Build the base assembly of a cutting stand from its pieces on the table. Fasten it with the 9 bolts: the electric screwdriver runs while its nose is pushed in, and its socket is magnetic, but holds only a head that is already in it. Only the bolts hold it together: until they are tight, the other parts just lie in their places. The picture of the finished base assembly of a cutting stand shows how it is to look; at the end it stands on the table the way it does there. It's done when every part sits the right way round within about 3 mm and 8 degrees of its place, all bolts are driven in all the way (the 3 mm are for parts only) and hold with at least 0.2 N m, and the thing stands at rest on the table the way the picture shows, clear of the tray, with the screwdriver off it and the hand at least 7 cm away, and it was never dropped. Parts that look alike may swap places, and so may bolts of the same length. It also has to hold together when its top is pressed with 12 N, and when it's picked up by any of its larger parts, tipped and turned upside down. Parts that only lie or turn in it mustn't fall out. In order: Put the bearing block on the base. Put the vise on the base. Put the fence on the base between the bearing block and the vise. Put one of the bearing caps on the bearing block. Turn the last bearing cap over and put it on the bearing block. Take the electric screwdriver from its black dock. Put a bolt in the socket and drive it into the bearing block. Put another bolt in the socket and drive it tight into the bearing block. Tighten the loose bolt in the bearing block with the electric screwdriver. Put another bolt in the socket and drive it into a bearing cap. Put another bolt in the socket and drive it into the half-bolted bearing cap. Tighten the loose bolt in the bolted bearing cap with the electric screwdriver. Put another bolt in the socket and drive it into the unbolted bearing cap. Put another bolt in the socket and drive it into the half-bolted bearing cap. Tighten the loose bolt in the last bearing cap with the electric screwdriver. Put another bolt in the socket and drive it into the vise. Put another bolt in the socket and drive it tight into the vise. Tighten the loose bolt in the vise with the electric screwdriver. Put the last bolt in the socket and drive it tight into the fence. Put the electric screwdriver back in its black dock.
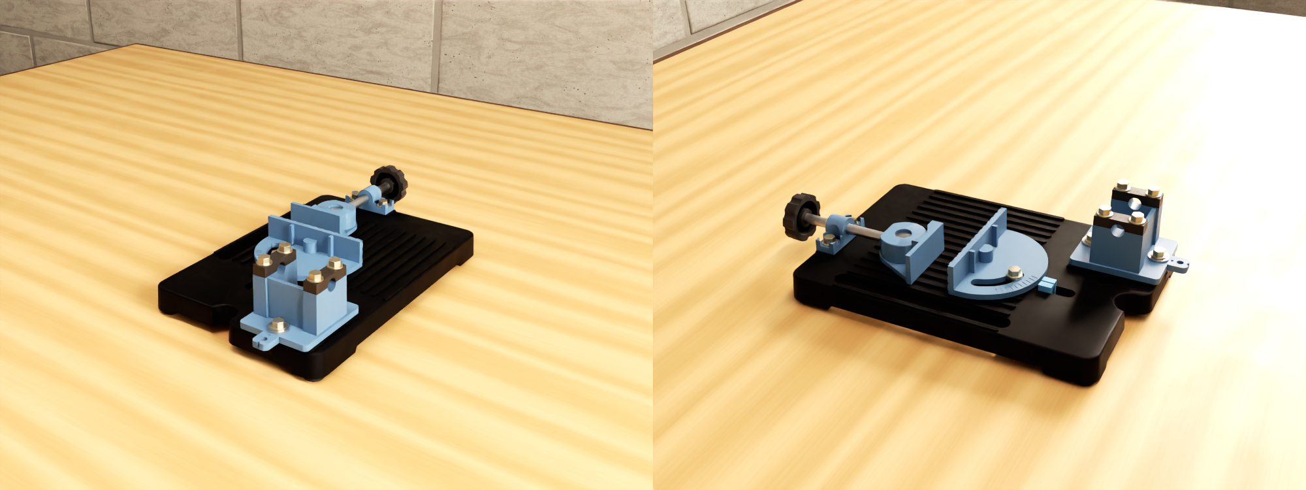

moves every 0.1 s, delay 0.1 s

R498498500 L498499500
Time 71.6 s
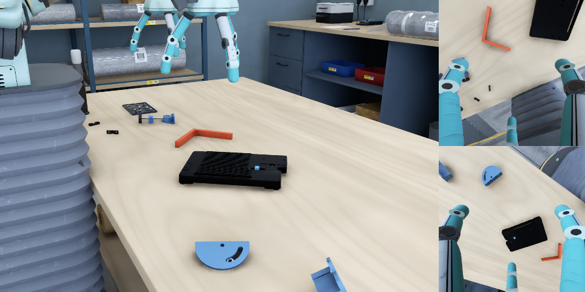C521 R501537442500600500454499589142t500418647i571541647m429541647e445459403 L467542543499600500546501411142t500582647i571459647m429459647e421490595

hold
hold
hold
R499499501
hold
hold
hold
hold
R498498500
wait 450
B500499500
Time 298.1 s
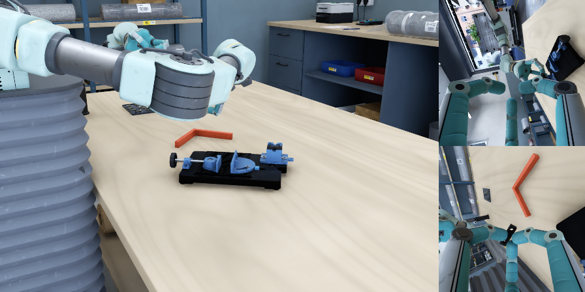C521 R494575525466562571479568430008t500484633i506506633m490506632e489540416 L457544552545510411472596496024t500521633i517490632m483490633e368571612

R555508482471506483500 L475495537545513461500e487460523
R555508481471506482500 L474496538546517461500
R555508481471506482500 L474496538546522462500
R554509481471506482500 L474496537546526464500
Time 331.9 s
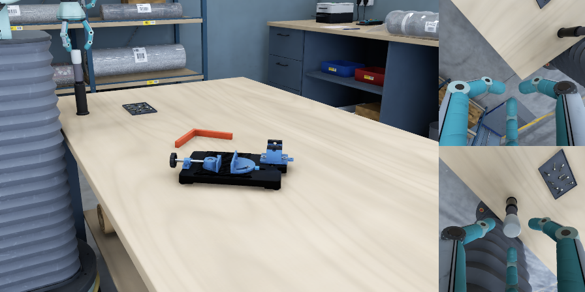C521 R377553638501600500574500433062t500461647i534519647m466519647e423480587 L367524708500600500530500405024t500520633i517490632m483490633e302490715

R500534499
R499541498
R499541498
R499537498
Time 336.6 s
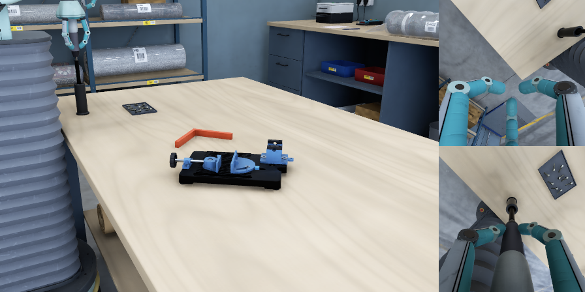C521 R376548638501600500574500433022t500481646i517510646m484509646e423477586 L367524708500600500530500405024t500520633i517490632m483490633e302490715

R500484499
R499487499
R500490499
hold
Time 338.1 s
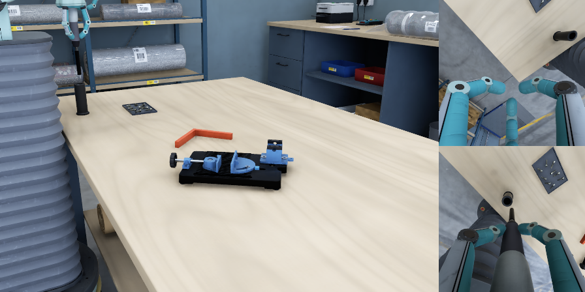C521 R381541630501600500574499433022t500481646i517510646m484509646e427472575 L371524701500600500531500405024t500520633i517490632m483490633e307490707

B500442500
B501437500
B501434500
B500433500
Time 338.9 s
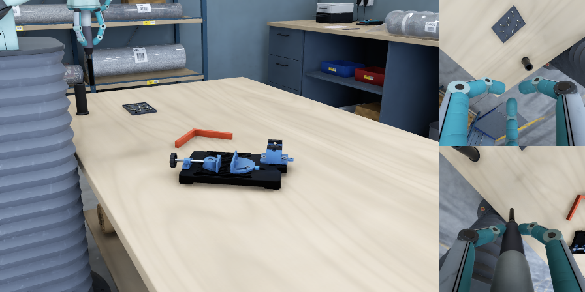C521 R406541582500600500574500433022t500481646i517510646m484509646e451472529 L396523652500600500530500405024t500520633i517490632m483490633e331490660

B500453500
B500462500
B501472500
B501482500
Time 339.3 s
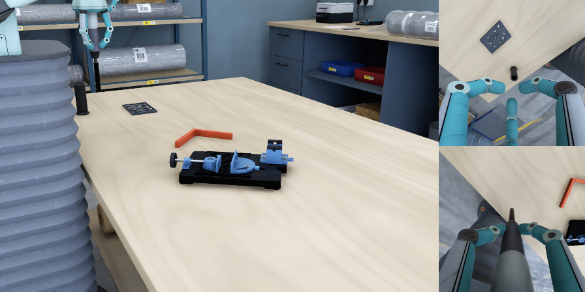C521 R416541562500600500574500433022t500481646i517510646m484509646e461473509 L406523632500600500530500405024t500520633i517490632m483490633e341491639

hold
hold
hold
hold
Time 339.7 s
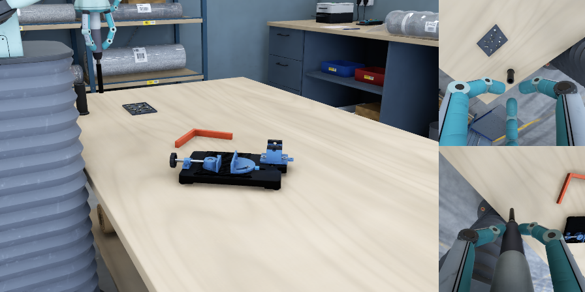C521 R418541560500600500574500433022t500481646i517510646m484509646e462473507 L408523630500600500530500405024t500520633i517490632m483490633e343490637

hold
hold
hold
hold
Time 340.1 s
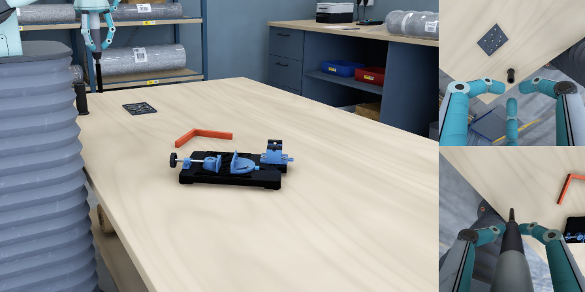C521 R417541560501600500574500433022t500481646i517510646m484509646e462472507 L407524630500600500530500405024t500520633i517490632m483490633e343490637

hold
hold
hold
hold
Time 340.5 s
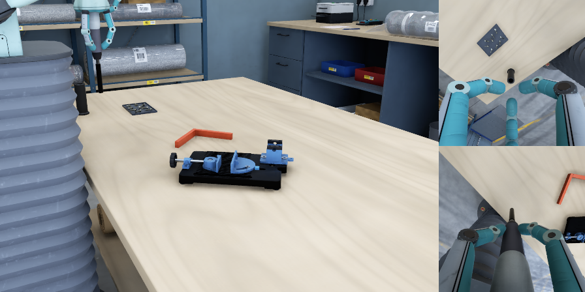C521 R417541560501600500574500433022t500481646i517510646m484509646e462473507 L407524630500600500530500405024t500520633i517490632m483490633e343490637

hold
hold
hold
hold
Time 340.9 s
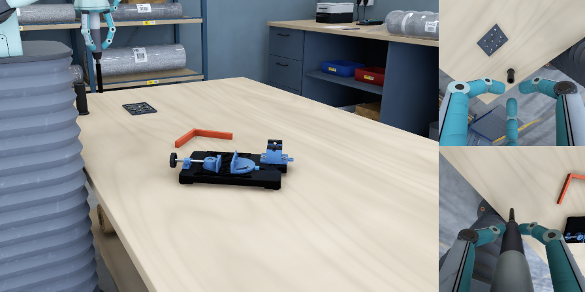C521 R417541560500600500574500433022t500481646i517510646m484509646e462472507 L407524630500600500530500405024t500520633i517490632m483490633e343490637

hold
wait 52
L500499499t500495500i496502500m505503500
L500502499
L503508500500499500500t500495500i496502500
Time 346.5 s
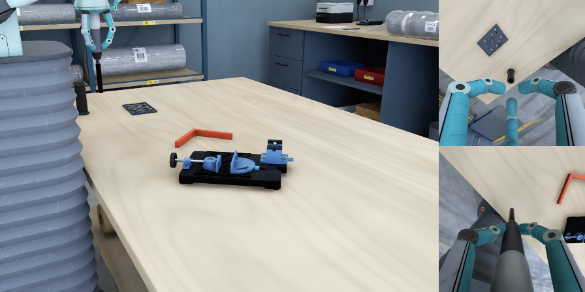C521 R417541560500600500574500433022t500481646i517510646m484509646e462472507 L407524630500600500530500405020t500518633i516491632m485491633e343490637

L507518502499498500500t500500499i499501500m501501499
Rm532485478 L512530505499497500500t500499499i498501499m502502498
L516542508499495501500t500499499i498501499m502502498
L520550509499495501500m502501499
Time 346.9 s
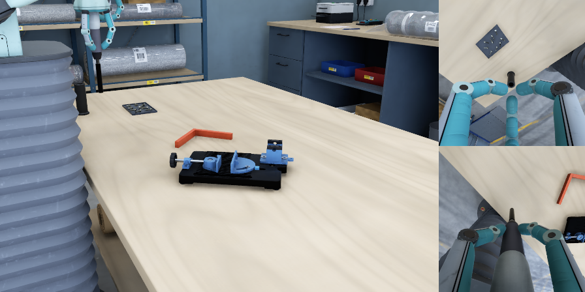C521 R417541560501600500574500433022t500481646i517510646m484510646e462473507 L411534633499600499534499406013t500515632i513493632m488494632e345495638

L521553510498494500500
L522554510498494500500t500499500m501500500
L521554510498494500500
L522554510499494500500i499501500
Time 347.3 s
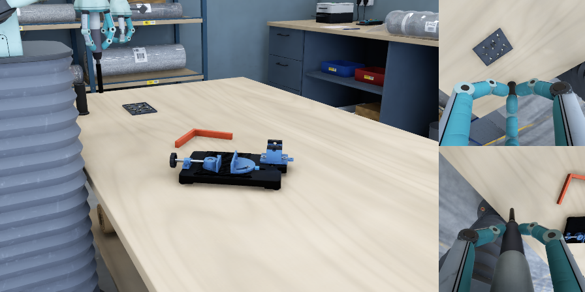C521 R417541560501600500574500433022t500481646i517510646m484510646e462472507 L420554637498600496541497409010t500514632i512493632m490494631e351504639

L522554511499494500500t500499500m501501500
L522554511499494500500
L521554510499495500500t500500501i501500501m498499501
L520551509499495500500t500500501
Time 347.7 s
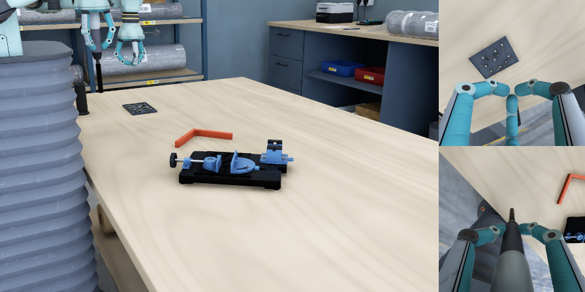C521 R417541560501600500574500433022t500481646i517510646m484510646e462472507 L427572641497600494547496412008t500513632i511494632m490495631e357511638

L518547508499495501500
L515542506
Rm531484478 L510538504500497500500
L505536502
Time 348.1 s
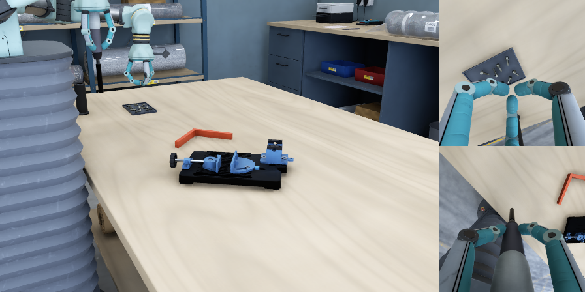C521 R417541560501600500574500433022t500481646i517510646m484510646e462472507 L433590644496600492552495414011t500514633i512494632m488493632e365520636

L501534500
L499530499
L499521498
L500512498
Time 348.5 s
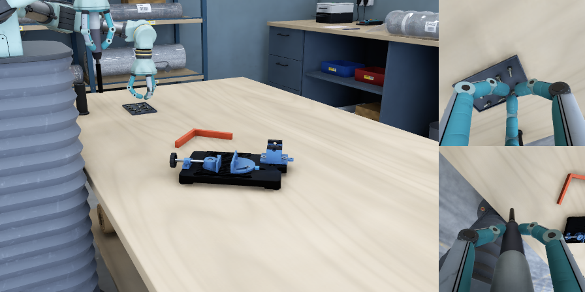C521 R417541560501600500574500433022t500481646i517510646m484510646e462472507 L434603644497600492553495415011t500513633i512494632m488493632e368528634

hold
hold
hold
hold
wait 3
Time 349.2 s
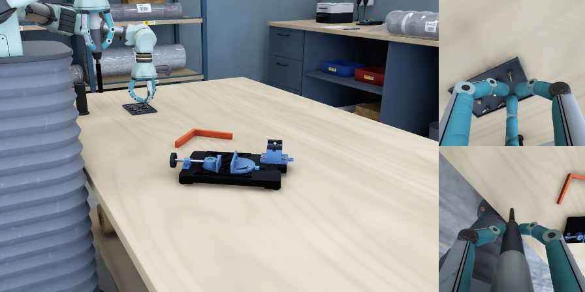C521 R417541560500600500574500433022t500481646i517510646m484510646e462472507 L434605644497600492553495415011t500513633i512494632m488493632e369529634

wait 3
Rt501523487
Rt501523487
hold
Rt501524487
Rt501524487
Rt501523487
Rt501523487
Rt501523487
Rt501524487
Rt501524487
Rt501523487
Rt501523487
Rt501523487
Rt501523487
Rt501523487
Rt501523487
Rt501523487 L500502499
Rt501523487 L500507499
Rt501523487 L501513498500501500500
Rt501523487 L502515498
Rt501523487 L502515498
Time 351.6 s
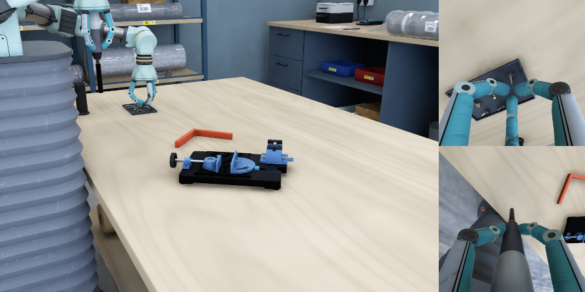C521 R417541560501600500574500433022t500481646i517510646m484510646e462472507 L435608644497600492552494415011t500513633i512494632m488493632e370531633

Rt501523487 L501512498
Rt501523487 L500508498
Rt501523487
Rt501523487
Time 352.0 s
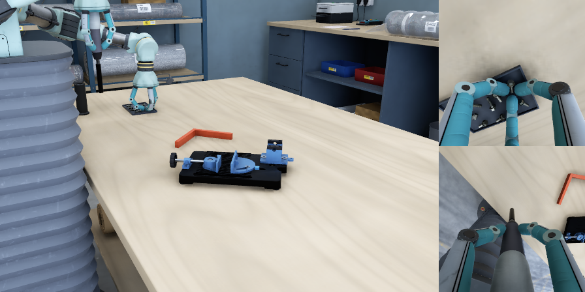C521 R417541560500600500574500433022t500481646i517510646m484510646e462472507 L435613644497600492552494415011t500513633i512494632m488493632e371533632

Rt501523487 Lt500498500i499500501m501500501
Rt501523487 Lt500495500i496502501m504502501
Rt501523487 Lt500495500
Rt501523487 L499500498499500500500t500495500i496502500m505503500
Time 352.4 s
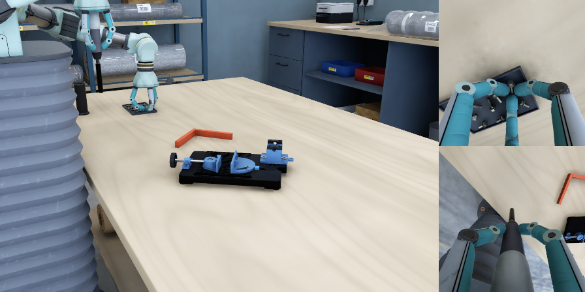C521 R417541560501600500574500433022t500481646i517510646m484510646e462472507 L435613644497600492552495415009t500512633i511494633m489494633e371533632

Rt501523487 Lt500499500i500501500m505503500
Rt501523487 Lt500498498i497502497m504502497
Rt501523487 Lt500497497i495503496m504503495
Rt501523487 Lt500496497i494504496m504503496
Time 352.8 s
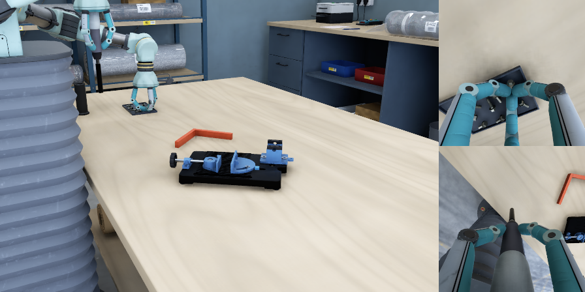C521 R417541560501600500574500433022t500481646i517510646m484510646e462472507 L435613644498600491552494415002t500509633i508495633m493496634e371533632

Rt501523487 L499499499t500496498i495504497m503502498
Rt501523487 Li495505496m504502498
Rt501523487
Rt501523487
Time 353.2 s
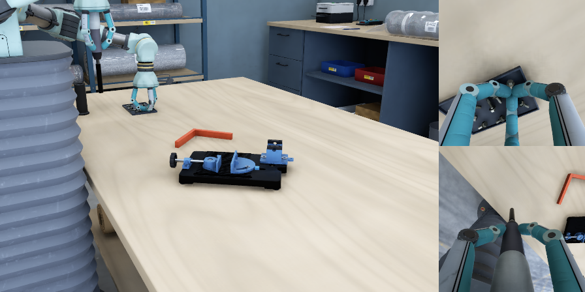C521 R417541560500600500574500433022t500481646i517510646m484510646e462472507 L435613644498600491552494415001t500509632i507495633m493496632e371533632

Rt501523487 Lt500495498
Rt501523487
Rt501523487
Rt501523487 Lt500496498m503502499
Rt501523487
Rt501523487 Li496506496
Rt501523487
Rt501523487 L499497499
Rt501523487 L499493499t500496497
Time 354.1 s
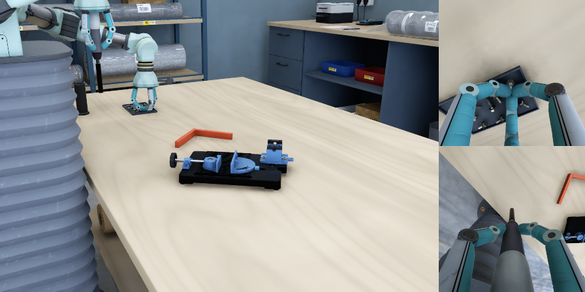C521 R417541560501600500574500433022t500481646i517510646m484510646e462472507 L435613644497600491552494415001t500508633i508495633m494496632e371533632

Rt501523487 L499487499i495506495
Rt501523487 L499481499t500495496i494506494m503502497
Rt501523487i468482475 L499472499i493507494m504502497
Rt501523487 L499461499t500494495i493507493e498485505
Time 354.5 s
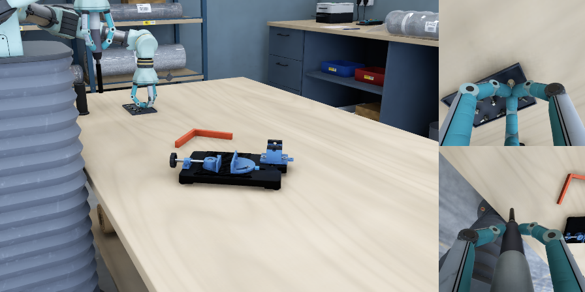C521 R417541560500600500574500433022t500481646i517510646m484510646e462472507 L435609644497600491552494415001t500508633i508495633m494496632e370531632

Rt501523487m531483478 L500454496t500493495i492508492m505503496
Rt501523487 L500453492498500498500i491508492
Rt501523487 L501462481495499495500t500492495m506504496
Rt501523487 L502473468492497491500t500492494i490509490m507504495
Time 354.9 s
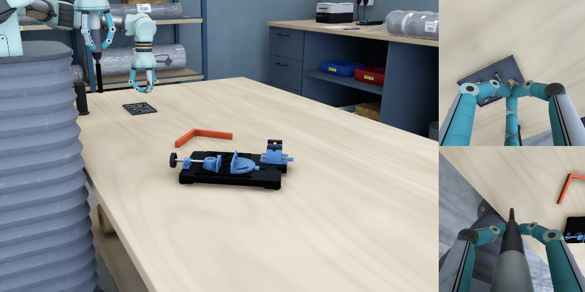C521 R417541560500600500574500433022t500481646i517510646m484509646e462472507 L435593643499600490552492415000t500508633i508495633m494496632e368525635

Rt501523487 L503485454488496488500
Rt501523487 L503493444485495485500t500491494
Rt501523487 L504497439483495483500
Rt501523487 L504498436483494482500
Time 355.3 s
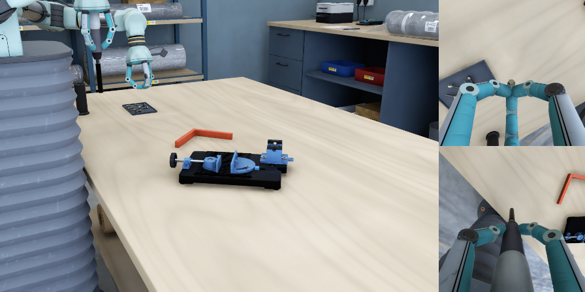C521 R417541560500600500574500433022t500481646i517510646m484509646e462472507 L437588623518595474553468421000t500508633i508495633m494496632e356528636

Rt501523487m531484478 L505497435482494482500i489510490
Rt501523487 L505498434481494482500
Rt501523487 L506498434481495483500t500492493
Rt501523487 L506499435481495483500
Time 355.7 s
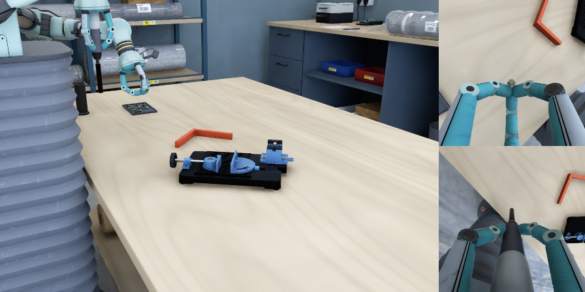C521 R417541560500600500574500433022t500481646i517510646m484509646e462472507 L440588602537583458549444433000t500508633i508495633m494496632e349534635

Rt501523487 L506498440483496484500
Rt501523487 L505498448485496486500
Rt501523487 L503498461489497489500m506504496
Rt501523487i468481475 L502498476493498493500
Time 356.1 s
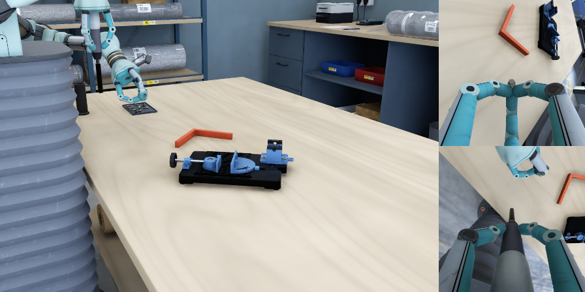C521 R417541560500600500574500433022t500481646i517510646m484509646e462473507 L442587582554565446540424449000t500508633i508496633m494496632e343543631

Rt501523487 L501499487
Rt501523487 L500499494498500499500i489510489
Rt501523487 Lt501491493
Rt501523487
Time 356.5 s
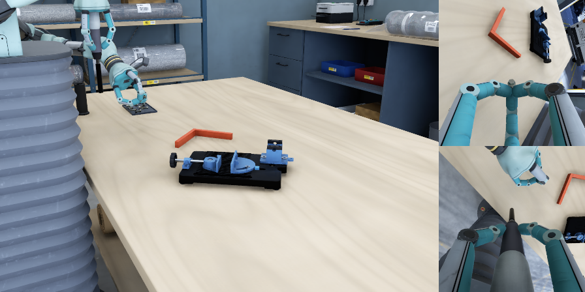C521 R417541560500600500574500433022t500481646i517510646m484509646e462473507 L443587577557559443537420453000t500508633i508496633m494497632e341547629

Rt501523487 Lm505503497
Rt501523487
Rt501523487 Lt501491493
Rt501523487 L500498499t501491493
R502498498t501523487 Lt501491493
R507497496502500501500t501523487 Lt501491493
R518496493504500504500t501523487 Lt501491493
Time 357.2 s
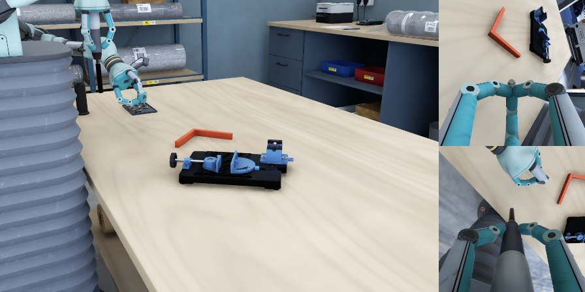C521 R417541560501600500574500433022t500481646i517510646m484509646e462473507 L443587577557559443537420453000t500508633i508496633m494497632e342547629

R529495489506500506500t501523487 Lt501491493
R543493485508500508500t501523487 Lt501491493m504503498
R552492483510500510500t501523487 Lt501491493
R556492481510501511500t501523487 Lt501491493
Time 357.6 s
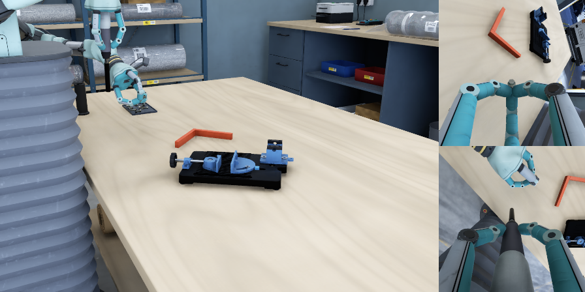C521 R427540558494600506574509433022t500481646i517510646m484509646e471475496 L443587577557559443537420453000t500508633i508496633m494497632e342547629

R557493480511501512500t501523487 Lt501491493
R556493480511500511500t501523487 Lt501491493
R554493481510500510500t501523487
R546493484509500509500t501523487 Lt501491492i489510488
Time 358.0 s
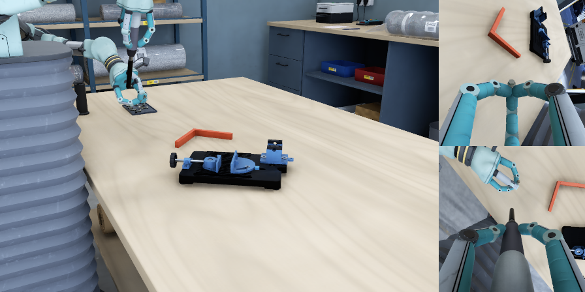C521 R447538551480596520571528435022t500481646i517510646m484509646e484484473 L443587577557560443537420453000t500508633i508496633m494497632e341547629

R535494488507500507500t501523487 Lt501491492m504502498
R522496492504500504500t501523487 Lt501491492
R511497495502500502500t501523487 Lt501491493m503502499
Rt501523487 Lt501491493
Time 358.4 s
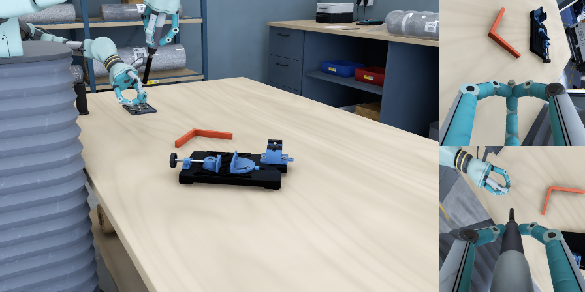C521 R461536547471591529567541438022t500481646i517510646m484509646e487489460 L443587577557560443537420453000t500508633i508496633m494497632e341547629

R500498498t501523487 Lt501491493
Rt501523487 Lt501491493
Rt501523487 Lt501491492
Rt501523487 Lt501491492
Rt501523487 Lt501491492
Rt501523487 Lt501490492
Rt501523487 Lt501490492
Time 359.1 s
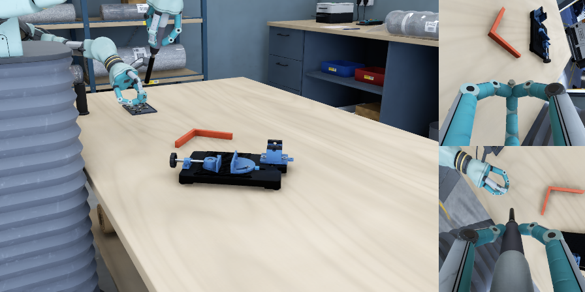C521 R462536547470591529567542439022t500481646i517510646m484509646e487490460 L443587577557559443537420453000t500508633i508496633m494497632e341547629

Rt501523487 Lt501491492i489511488
Rt501523487 Lt501491492
Rt501523487 Lt501491492
Rt501523487 Lt501490492
Rt501523487 Lt501490493
Rt501523487 Lt501490493
Rt501523487 Lt501490492
Rt501523487 Lt501491492
Rt501523487 Lt501491492
Rt501523487 Lt501490492
Rt501523487 Lt501490492
Rt501523487 Lt501490492
Rt501523487 Lt501491492
R499498499t501523487 L499499498501500499500t501491492
R499499502501498499500t501523487 L499499498503502498500t501490492
R497501507502494498500t501523487 L499498499507506495500t501490493
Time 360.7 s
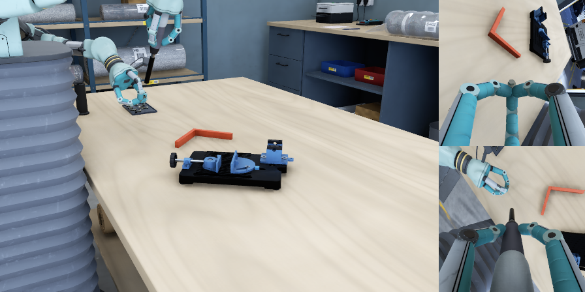C521 R462536547470591529567542439022t500481646i517510646m484509646e487490460 L443587577557559443537420453000t500508633i508496633m494497632e341547629

R494505516505487496500t501523487 L500498499514513489500t501490493
R491508525507481494500t501523487 L500498499522521483500t501491492
R489511532509476492500t501523487 L500498498529529477500t501491492
R489512532509476492500t501523487 L500498499533533475500t501491492
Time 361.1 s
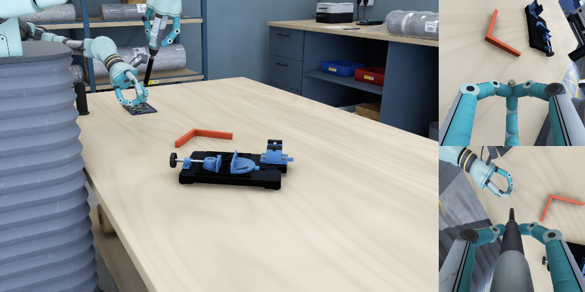C521 R461538552470591529576541450022t500481646i517510646m484509646e487491465 L443587577556561444520425437000t500508633i508496633m494497632e342546629

R491510525507481493500t501523487 L499498499532532476500t501491493
R493507516505487495500t501523487 L499498499527527480500t501490493
R495505507t501523487 L499498498518519487500t501490493
R496505502t501523487 L499498498510511493500t501491493
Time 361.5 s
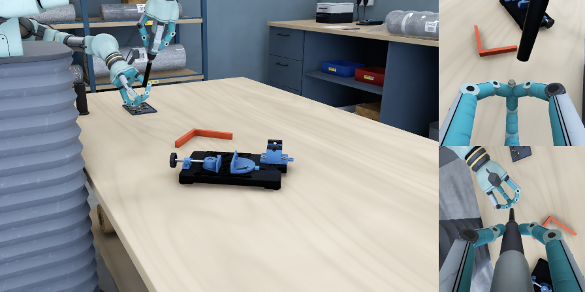C521 R457543563470591529590537476022t500481646i517510646m484509646e485494476 L443587578554566448468459415000t500508633i508496633m494497632e345542631

R497505501t501523487i467481475 Lt501491492
R497504501t501523487 Lt501491492
R497503500t501523487 Lt501491493
R498501500t501523487 Lt501491493
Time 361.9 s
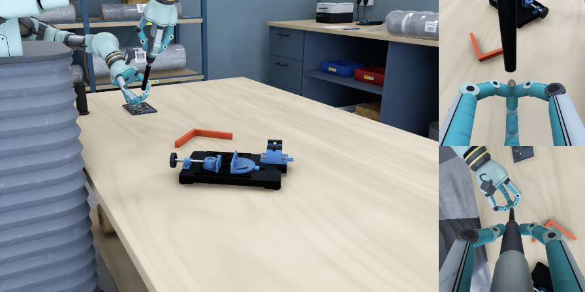C521 R456545564470591530590537477022t500481646i517510646m484509646e485495477 L443587577553567448461465415000t500508633i508496633m494497632e345542631

R498501499t501523487 Lt501491493
Rt501523487 Lt501491493
R499500498t501523487 Lt501491493
Rt501523487 Lt501491493
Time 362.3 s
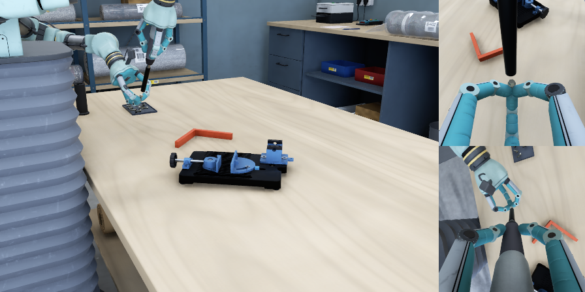C521 R456547564470591530590537477022t500481646i517510646m484509646e485496477 L443587578553567448461465415000t500508633i508496633m494497632e345542631

Rt501523487 Lt501491493
Rt501523487 Lt501491493
Rt501523487 Lt501491493
Rt501523487 Lt501491493
Rt501523487 Lt501491493
Rt501523487 Lt501491493
Rt501523487 Lt501491493
Rt501523487i468480474 Lt501491493
Rt501523487 Lt501491493
Rt501523487 Lt501491493
Rt501523487 Lt501491493
Rt501523487 Lt501491493
Rt501523487 Lt501491493
Rt501523487 Lt501491493
Rt501523487 Lt501491493
Rt501523487 Lt501491493
Rt501523487 Lt501491493
R498499499t501523487 Lt501491493
R497501500500499500500t501523487 Lt501491493
